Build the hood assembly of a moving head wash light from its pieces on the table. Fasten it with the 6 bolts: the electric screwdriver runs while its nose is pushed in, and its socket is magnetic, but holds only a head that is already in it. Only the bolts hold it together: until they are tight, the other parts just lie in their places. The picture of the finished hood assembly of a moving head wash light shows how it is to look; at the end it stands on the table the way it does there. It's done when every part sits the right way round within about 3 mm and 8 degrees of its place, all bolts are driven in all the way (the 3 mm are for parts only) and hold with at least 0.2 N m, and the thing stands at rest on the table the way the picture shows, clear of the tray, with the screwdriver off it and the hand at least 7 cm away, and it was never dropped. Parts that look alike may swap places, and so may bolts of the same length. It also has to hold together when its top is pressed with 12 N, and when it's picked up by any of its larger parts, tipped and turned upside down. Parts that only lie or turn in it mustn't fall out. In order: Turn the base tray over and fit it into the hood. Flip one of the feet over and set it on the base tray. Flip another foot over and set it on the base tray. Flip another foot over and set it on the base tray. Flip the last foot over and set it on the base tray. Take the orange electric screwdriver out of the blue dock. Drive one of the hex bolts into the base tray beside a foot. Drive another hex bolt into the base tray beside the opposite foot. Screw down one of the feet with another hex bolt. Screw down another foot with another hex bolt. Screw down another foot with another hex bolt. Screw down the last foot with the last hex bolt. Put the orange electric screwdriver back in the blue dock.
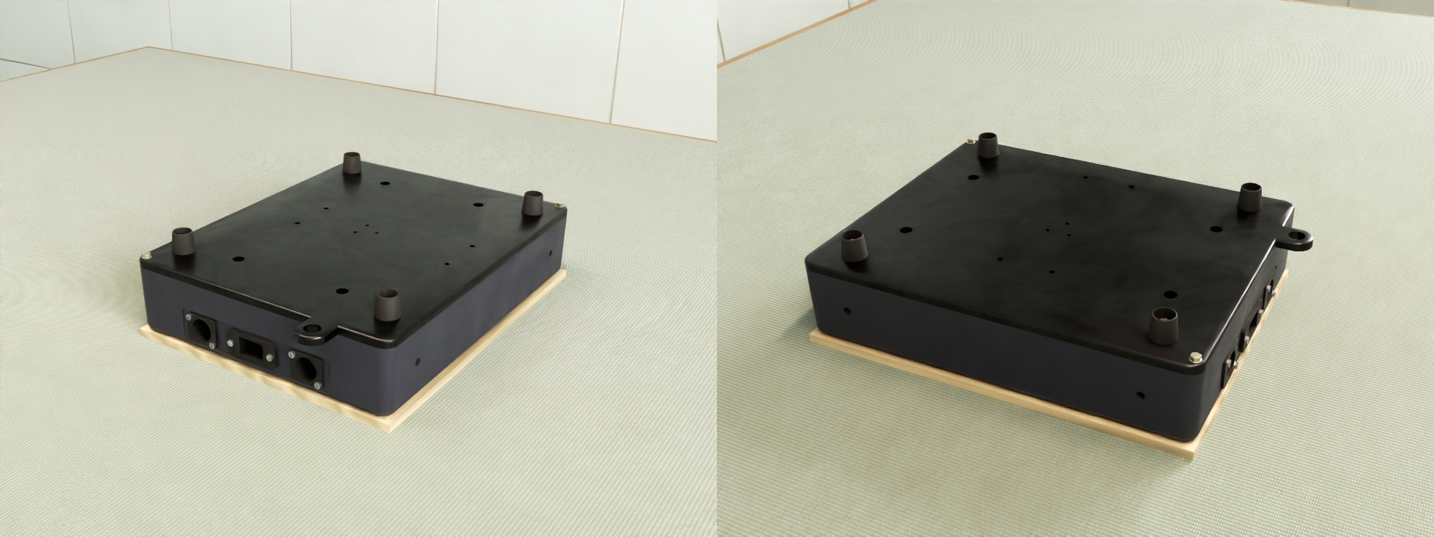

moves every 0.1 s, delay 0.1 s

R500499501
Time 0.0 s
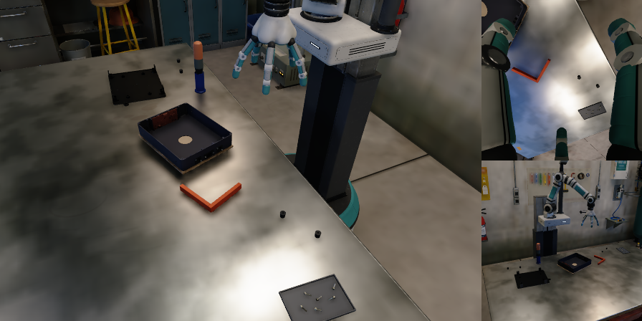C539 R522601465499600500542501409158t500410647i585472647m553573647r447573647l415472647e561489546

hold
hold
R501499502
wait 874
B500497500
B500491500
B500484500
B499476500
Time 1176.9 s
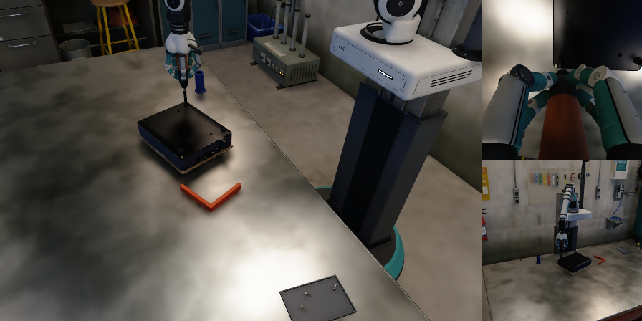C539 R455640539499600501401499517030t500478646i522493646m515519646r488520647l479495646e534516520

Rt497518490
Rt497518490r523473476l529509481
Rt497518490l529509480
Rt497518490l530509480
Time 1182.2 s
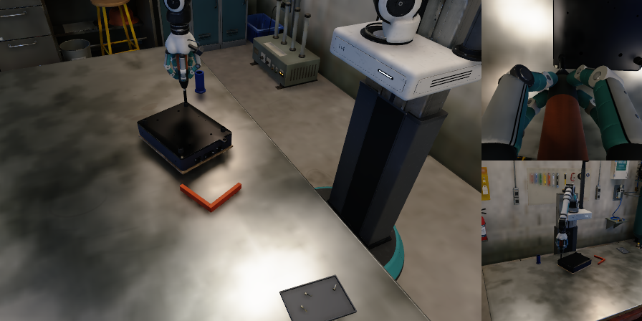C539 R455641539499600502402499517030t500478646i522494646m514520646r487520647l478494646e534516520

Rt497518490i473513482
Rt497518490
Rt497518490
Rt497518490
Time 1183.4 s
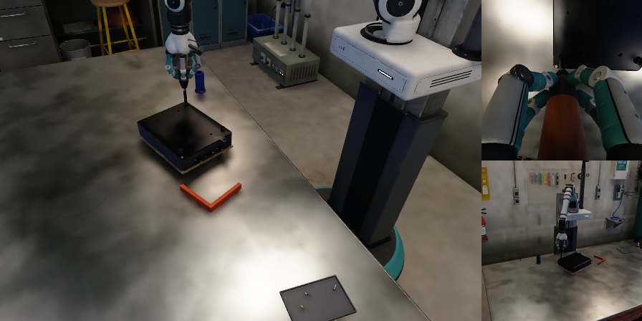C539 R455641539499600502402499517030t500478646i522494646m514520646r487520647l478494646e534516520

Rt497518490l530510480
Rt497518490
Rt497518490
Rt497518490i473513481
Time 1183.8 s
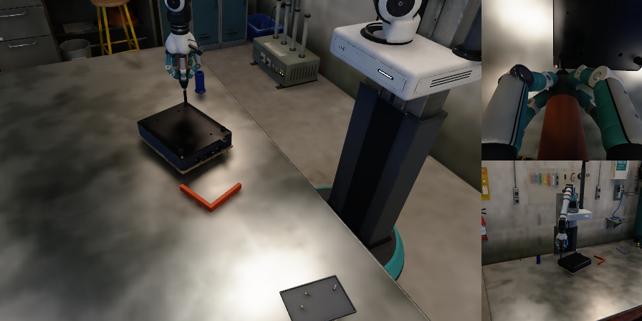C539 R455641539499600502402499517030t500478646i522494646m514520646r487520647l478494646e534516520

Rt497518490
Rt497518490
Rt497518490
Rt497518490
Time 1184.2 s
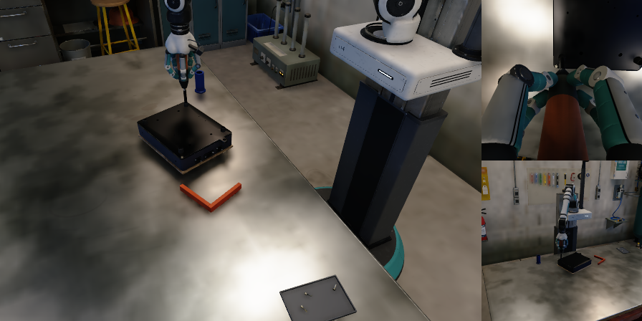C539 R455641539499600502402499517030t500478646i522494646m514520646r487520647l478494646e534516520

Rt497518490r522473476
Rt497518490
Rt497518490i473514481
Rt497518490
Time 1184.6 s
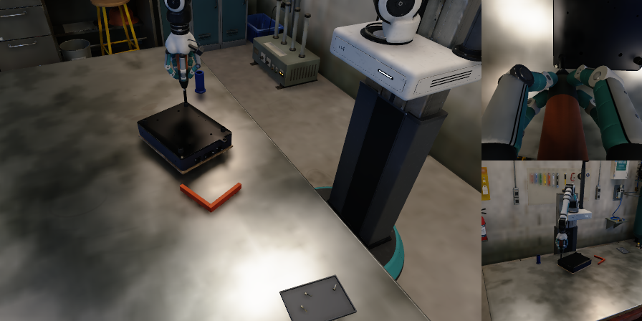C539 R455641539499600502402499517030t500478646i522494646m514520646r487520646l478494646e534516520

Rt497518490
Rt497518490
Rt497518490
Rt497518490
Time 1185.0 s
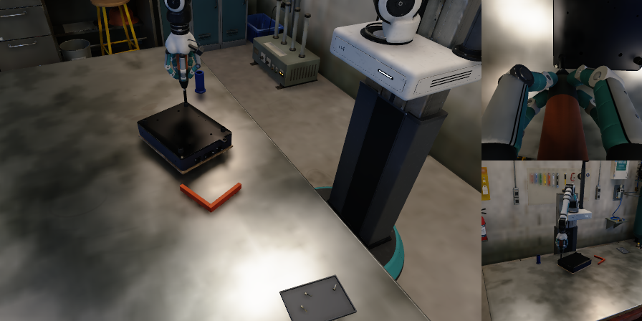C539 R455641539499600502402499517030t500478646i522494646m514520646r487520646l478494646e534516520

Rt497518490
Rt497518490
Rt497518490
Rt497518490
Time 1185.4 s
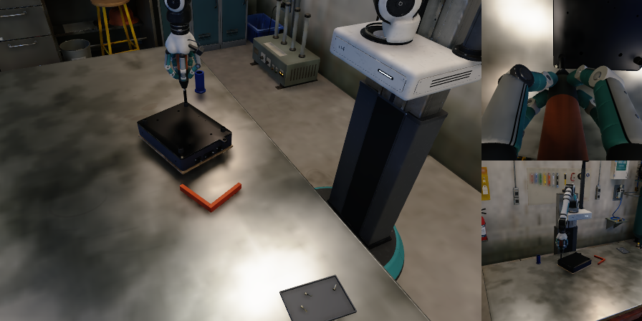C539 R455641539499600502402499517030t500478646i522494646m514520646r487520646l478494646e534516520

Rt497518490
Rt497518490
Rt497518490
Rt497518490
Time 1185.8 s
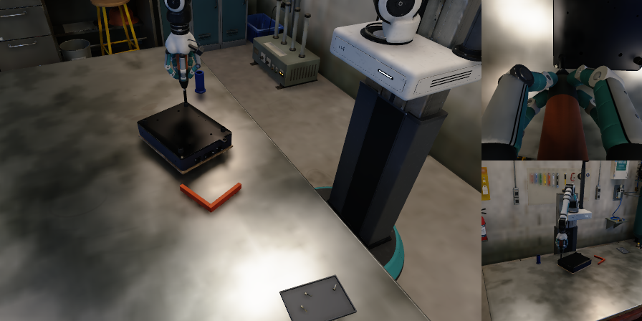C539 R455641539499600502402499517030t500478646i522494646m514520646r487520646l478494646e534516520

Rt497518490
Rt497518490i473513481
Rt497518490
Rt497518490
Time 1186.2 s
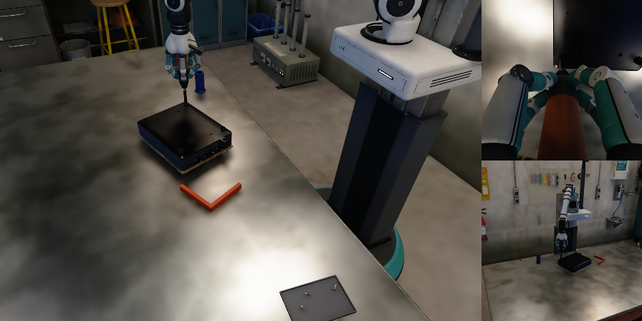C539 R455641539499600502402499517030t500478646i522494646m514520646r487520646l478494646e534516520

Rt497518490
Rt497518490
Rt497518490m479475479
Rt497518490
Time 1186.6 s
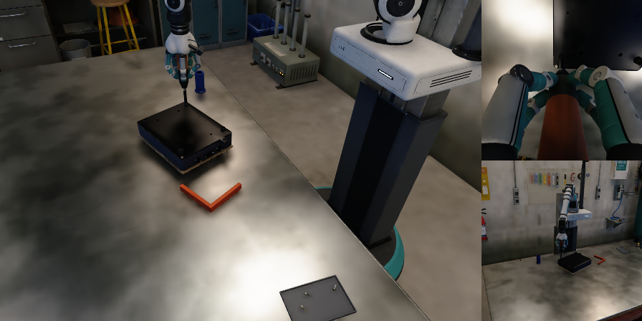C539 R455641539499600502402499517030t500478646i522494646m514520646r487520646l478494646e534516520

Rt497518490
R501502500t497518490
Rt497518490
Rt497518490
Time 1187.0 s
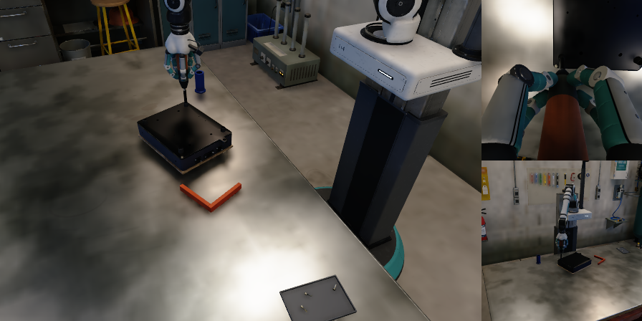C539 R454641539499600502402499517030t500478646i522494646m514520646r487520646l478494646e534516520

R502502500t497518490
Rt497518490
R502503500t497518490
Rt497518490
